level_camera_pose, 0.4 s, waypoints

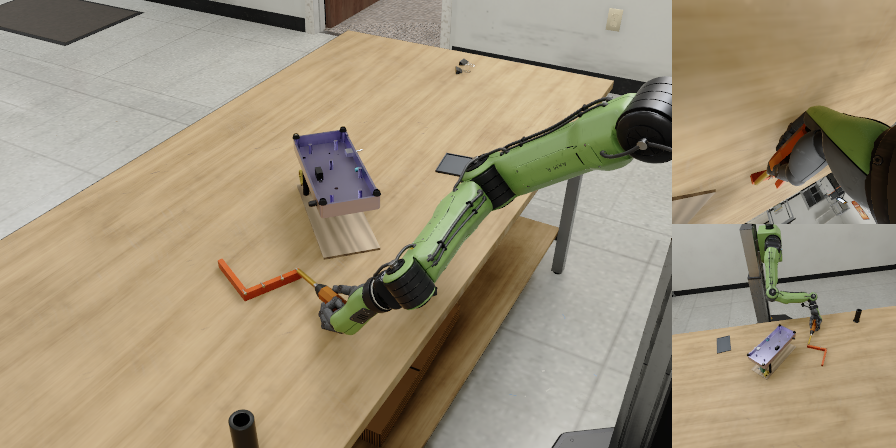R -38 893 1004, -48 24 84, -46 75 -48, 19, tips 15 29 124, 23 61 125, 6 65 124, -10 43 56. Base. Camera 937, -2 58 81, 100 4 0
R491723501452524584454575452019t500500500i500500500m500500500r500500500 B500500500

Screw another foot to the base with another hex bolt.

R490723501451526584452573450004t503528489i498485495m499484492
